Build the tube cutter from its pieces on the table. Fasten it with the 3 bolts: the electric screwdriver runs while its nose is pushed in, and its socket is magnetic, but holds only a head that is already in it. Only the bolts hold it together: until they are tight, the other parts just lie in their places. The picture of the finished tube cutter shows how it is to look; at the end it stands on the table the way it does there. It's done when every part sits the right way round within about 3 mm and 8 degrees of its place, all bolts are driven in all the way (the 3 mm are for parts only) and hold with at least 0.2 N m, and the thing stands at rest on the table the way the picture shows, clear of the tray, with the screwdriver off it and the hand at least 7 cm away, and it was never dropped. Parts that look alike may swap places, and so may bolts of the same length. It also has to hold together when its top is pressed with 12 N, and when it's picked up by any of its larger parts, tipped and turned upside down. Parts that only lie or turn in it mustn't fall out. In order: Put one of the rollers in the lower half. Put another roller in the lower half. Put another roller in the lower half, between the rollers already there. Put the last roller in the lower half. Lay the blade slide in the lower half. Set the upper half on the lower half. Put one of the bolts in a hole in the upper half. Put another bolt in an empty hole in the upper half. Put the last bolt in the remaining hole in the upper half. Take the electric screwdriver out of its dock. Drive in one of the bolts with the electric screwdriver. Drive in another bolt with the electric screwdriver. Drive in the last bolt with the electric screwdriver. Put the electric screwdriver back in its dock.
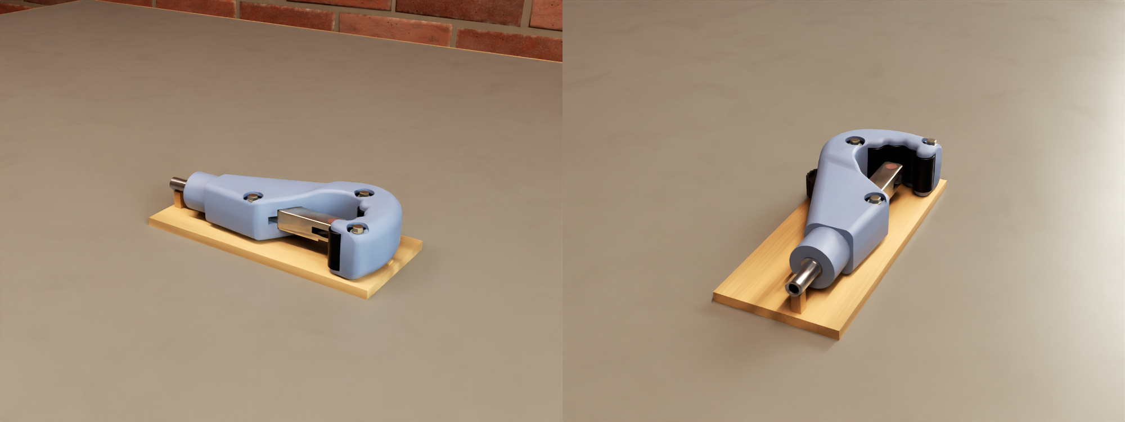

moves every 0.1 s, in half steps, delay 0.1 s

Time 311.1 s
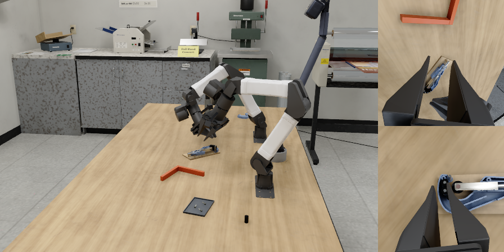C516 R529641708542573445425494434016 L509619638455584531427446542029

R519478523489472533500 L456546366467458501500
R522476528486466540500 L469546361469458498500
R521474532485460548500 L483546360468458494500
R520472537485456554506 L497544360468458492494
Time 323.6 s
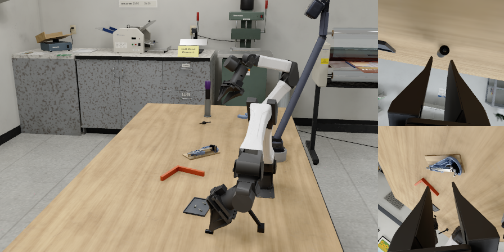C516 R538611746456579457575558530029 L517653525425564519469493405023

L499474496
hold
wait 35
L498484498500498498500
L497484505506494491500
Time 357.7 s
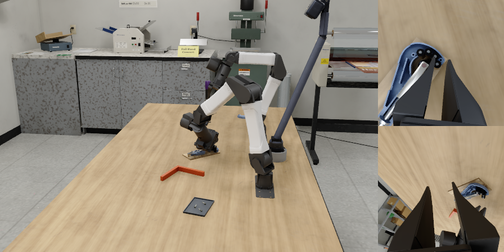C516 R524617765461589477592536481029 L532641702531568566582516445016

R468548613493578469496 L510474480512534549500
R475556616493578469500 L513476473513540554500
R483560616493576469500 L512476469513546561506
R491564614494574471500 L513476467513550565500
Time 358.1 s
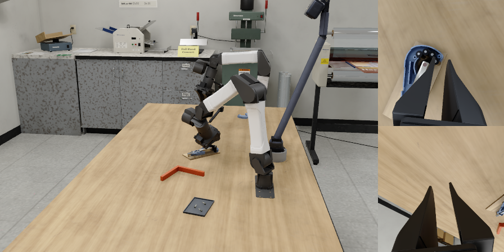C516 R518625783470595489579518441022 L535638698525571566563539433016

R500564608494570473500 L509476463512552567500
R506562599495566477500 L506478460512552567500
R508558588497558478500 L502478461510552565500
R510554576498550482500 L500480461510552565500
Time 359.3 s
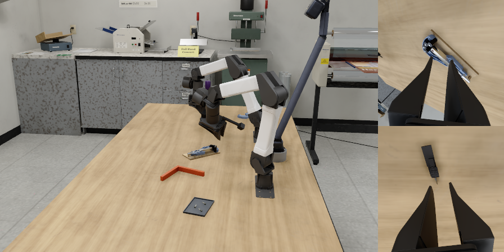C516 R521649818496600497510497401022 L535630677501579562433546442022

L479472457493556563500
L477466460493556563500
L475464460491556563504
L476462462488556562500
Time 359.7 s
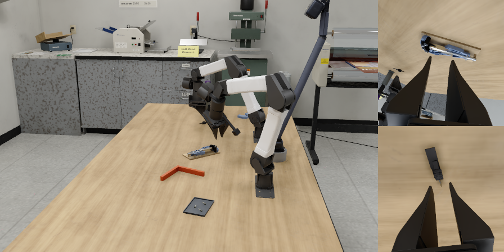C516 R521649819497600497508497400022 L531627670492580559407515467025

L476460464488554560500
L479458466488554558500
L481458467485552556500
L484458471486548552500
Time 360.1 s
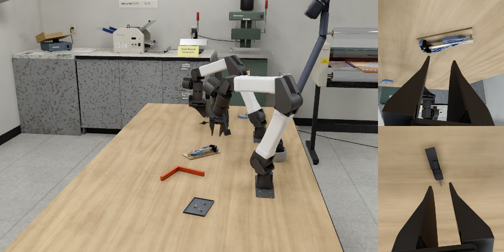C516 R521649819497600497508497400022 L528622663483580557402480499029

L486460472485542548500
L491464477486538542500
L492468479487532537500
L494472481489530533500
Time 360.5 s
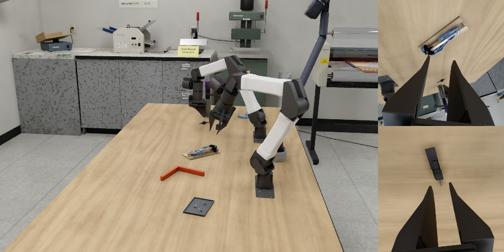C516 R521649819497600497508497400022 L525616659476579556415455527029

L496474482488526529500
L499480484489524525500
L499484484490520520500
L500486490493516516500
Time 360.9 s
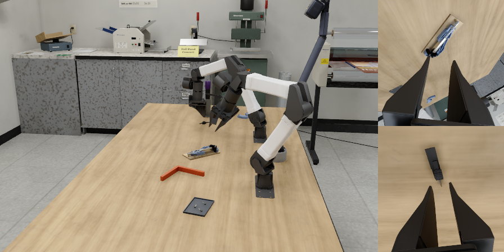C516 R521649819497600497508497400022 L524612656471579555429444543029

L498490490494510511500
hold
L499498494
hold
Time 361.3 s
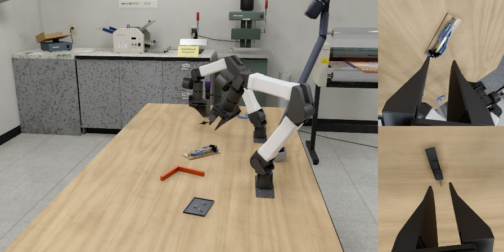C516 R521649819497600497508497400022 L524610655469578555437440550029

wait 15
R503512505500502498500
R507522505
R507532505499500496500
R509540502
R507542503
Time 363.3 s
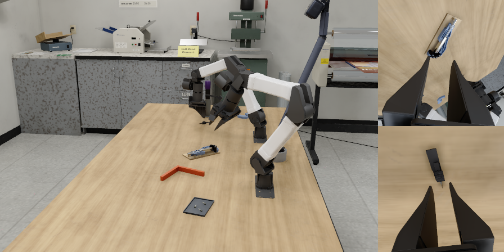C516 R522652820497600497507498400022 L524610655469578555437440550029

R505542503
R505538503
R505534503
R507528503
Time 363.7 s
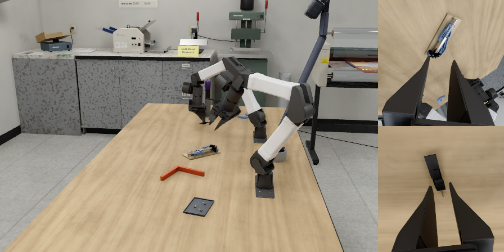C516 R521657820497600497507497400022 L524610655469578555437440550029

R507522505502498498500
hold
hold
hold
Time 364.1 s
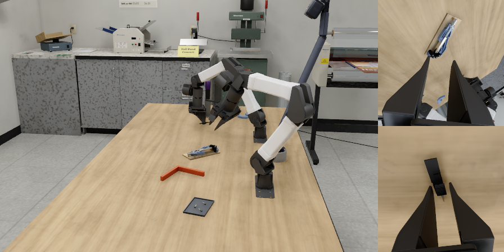C516 R522659820497600498508498400022 L524610655469578555437440550029

R507510503500500498477
hold
hold
hold
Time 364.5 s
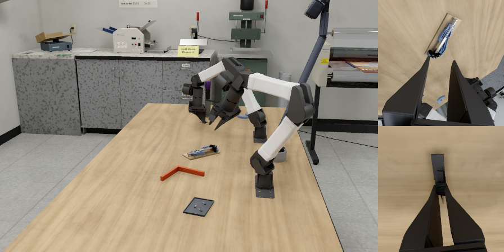C516 R521659821497600499508499400011 L524610655469578555437440550029

hold
hold
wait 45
R505510497
R502500500498500498500 L502502500499496496500
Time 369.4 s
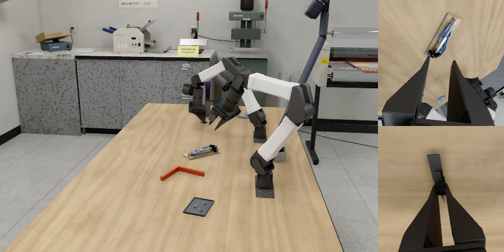C516 R522659821497600499508499400011 L524610655469578555437440550029

R498478502502500502500 L501508506501490485500
R490460500503496504500 L501514514504480471500
R483444495502494508500 L501516524507470458500
R478440484500490510500 L502516530510460449495
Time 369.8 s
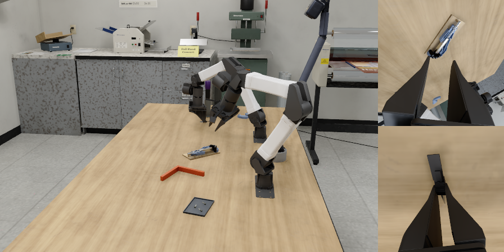C516 R522657820498600498509498400011 L524612657474580553427447544029

R477448470498484511500 L503518536509454443500
R473460461499478513500 L504520540508450439500
R462466457500474518500 L507522542505448438500
R456470446499468523500 L509522543501446436496
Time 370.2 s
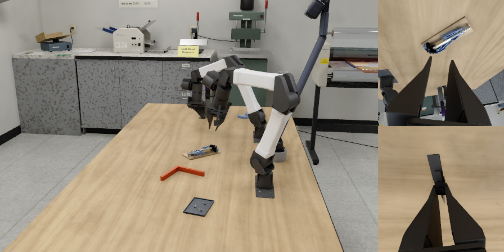C516 R518650816493600496518498402011 L524616663487584553406473519024

R451472433497460525500 L509520545499444435500
R448478415498452529500 L508520547497444437500
R444482399497442533500 L511520551495444438500
R445486385496436538500 L511522551491444438497
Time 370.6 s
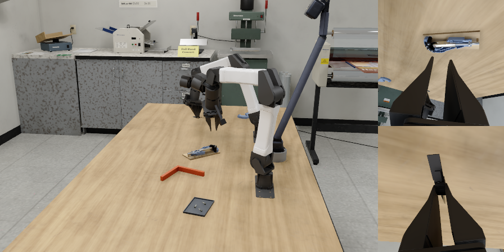C516 R510647805480598492540501409011 L526620670502586551401509487020

R450490376496434540500 L509522551489444439507
R456490368496432540500 L507522554487444439500
R463488361494430542500 L505522554486446442500
R473486359494430542500 L502520551486450444496
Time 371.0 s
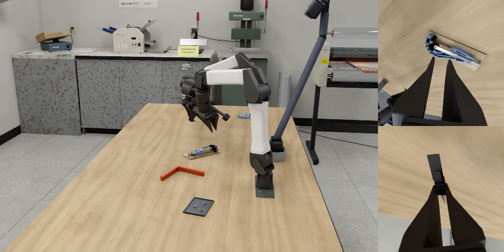C516 R501646784465591478571511430011 L527624679516586548420540455017

R484484356494430542500 L502518549485454448500
R499484357494430542500 L501516543486458454500
R509484355493430544500 L496514540486462460500
R521484355493430544500 L497514535486468464500
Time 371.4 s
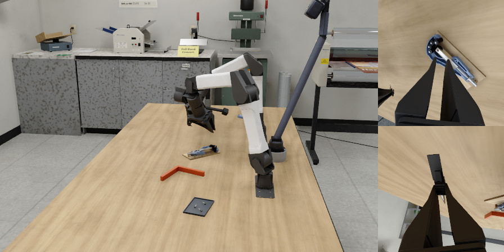C516 R498644760456580459588529463011 L527627687527584547449554433013

R534484358491432545500 L494512532487470468500
R545482362491432545500 L494512528488474472500
R556480368491434545500 L494510528488476474500
R565478372489434545500 L495510524491480477500
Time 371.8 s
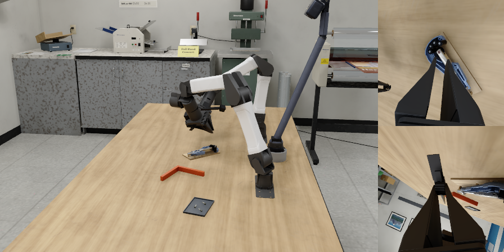C516 R504642736458567438586551497011 L526629692534582546470556422013

R577478378487434546500 L496508519492484483500
R587478386485434546500 L499506513495490487500
R595478396485436544500
R598478410484442542500
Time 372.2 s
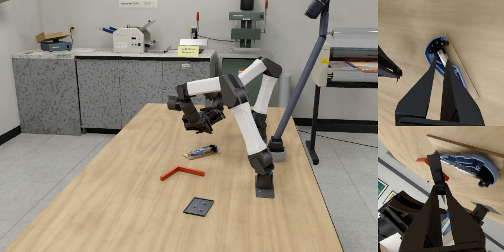C516 R516638716470552420566572522011 L526631694537581545482554418013

R596480423484446540500
R587484435485454536500
R573488446488460529500
R554498456492472520500
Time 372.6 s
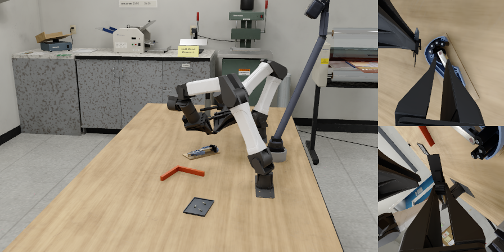C516 R531636704486540409541586531011 L526631694538581545482554418013

R533514464496484511500
R518520470499492504500
R508522472
R503518477502498500500
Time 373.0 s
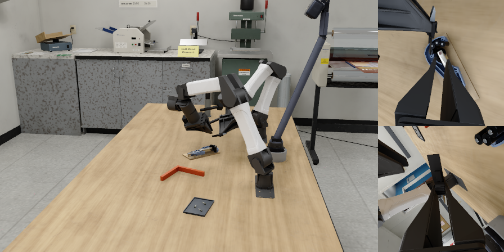C516 R536637698492537407532589533011 L526631694538581545482554418013

R503514483
R502512489
hold
hold
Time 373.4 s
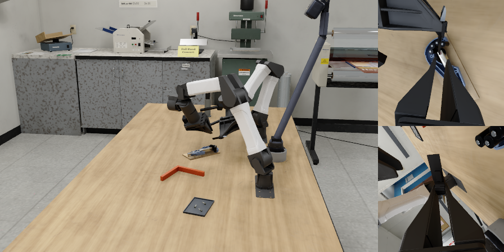C516 R536639695493537408532589533011 L526631694538581545482554418013

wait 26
L501500504502496498500
L505502505504496497500
L509508506507494496500
L516514509509492494500
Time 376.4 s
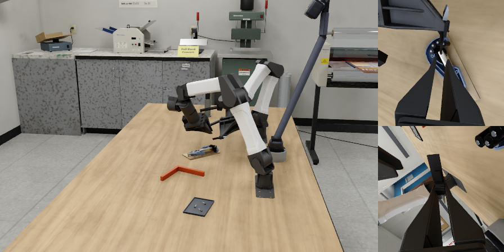C516 R537639695493537408532589533011 L526631695538580546483555418013

L519514514511492494500
L519512514513492495500
L519514514513492495500
L519514512513492495500
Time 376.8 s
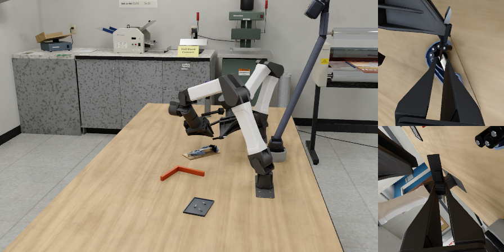C516 R537639695493537408532589533011 L528635697538576552489560421013

L517514511511494496500
L517510511509494496500
L514506507507496496500
L509500506
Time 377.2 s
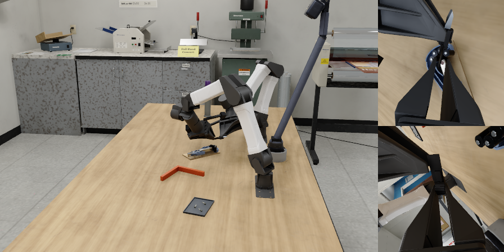C516 R537639695493537408532589533011 L530639698537573558493564424013

hold
L507494503
hold
L507494503504500499486
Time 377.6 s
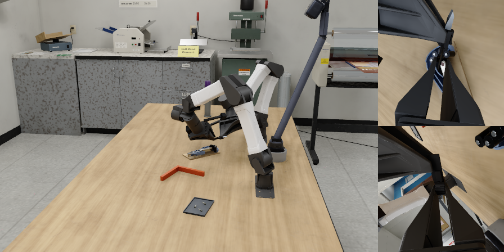C516 R537639695493537408532589533011 L530639699537572559494565424013

hold
hold
L506494501
L506494501502500500500
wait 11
R500504500500502500525
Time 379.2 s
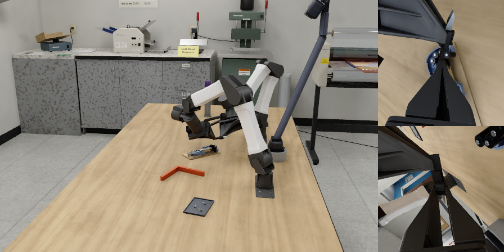C516 R537639695493537408532589534011 L530639699537572559494565425000

R500506500502500500500
R502508502
R505506503
R503502504500500500500
R500492508
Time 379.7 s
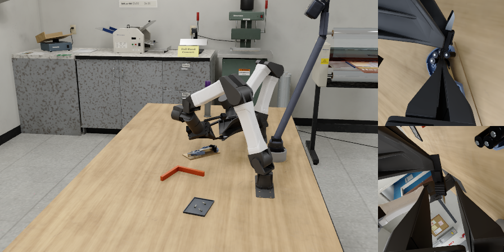C516 R536639695493538408532589534036 L530639699537572559494565425000

R499480516498500502500
R498470529496500503500
R496462540
R498464539
